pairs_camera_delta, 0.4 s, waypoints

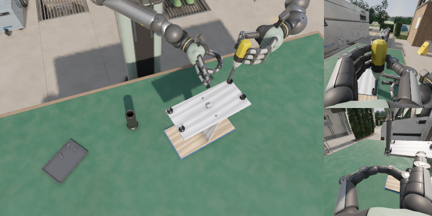R 222 -148 873, 75 63 -19, -65 66 -38, 0, tips 0 -8 128, 23 89 140, 0 4 130, -23 78 145. L 254 -177 703, -83 47 -30, -56 -73 40, 27, tips 0 24 145, 23 -21 146, 0 -20 146, -23 -20 147. Base. Camera 1634, 2 -49 -87

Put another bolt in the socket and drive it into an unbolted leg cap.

R: position x=-1 y=+0 z=+0 rotation rx=-0.1 ry=+0.0 rz=-0.6 thumb thumb_x=+0 thumb_y=+3 thumb_z=-2 index index_x=+0 index_y=+1 index_z=+0 middle middle_x=+0 middle_y=-8 middle_z=-5 ring ring_x=+0 ring_y=+0 ring_z=+0 | L: position x=+0 y=+4 z=+6 rotation rx=+0.4 ry=-0.1 rz=+0.0 grip=-15 thumb thumb_x=+0 thumb_y=-25 thumb_z=-10 index index_x=+0 index_y=+13 index_z=-4 middle middle_x=+0 middle_y=+13 middle_z=-5 ring ring_x=+0 ring_y=+14 ring_z=-5 | base forward=+0 left=+0 turn_left=+0.0
